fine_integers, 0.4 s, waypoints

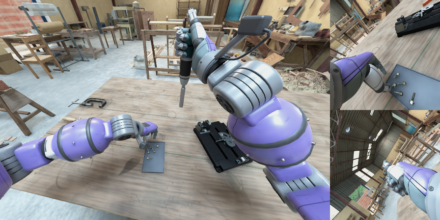R 504 73 473, 25 96 14, 96 -27 12, 0, tips 54 100 78, 22 35 61, 5 32 59, -12 29 55. L 470 134 39, 0 0 -100, -92 39 0, 20, tips 15 -21 124, 15 -69 126, 6 -44 74, -10 -40 66. Base. Head 10 42. Camera 182 15 516, 73 13 -67, 18 -98 0
50352,7322,47279,-12367,-10816,-15634,0,5408,9956,7771,2212,3531,6132,512,3159,5884,-1157,2925,5537,47039,13412,3937,17284,-26192,-27,2034,1504,-2117,12435,1497,-6906,12565,641,-4396,7405,-1001,-4017,6586,0,0,0,1777,7342

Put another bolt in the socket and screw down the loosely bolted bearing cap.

45306,14100,50404,-11054,-11693,-14220,0,5397,9957,7777,2188,3761,5961,543,3598,5673,-1122,3194,5259,47018,13399,3982,17296,-26210,15,989,1510,-2752,12437,1603,-5942,12572,636,-4348,7370,-1000,-4022,6561,7,36,0,1732,7325
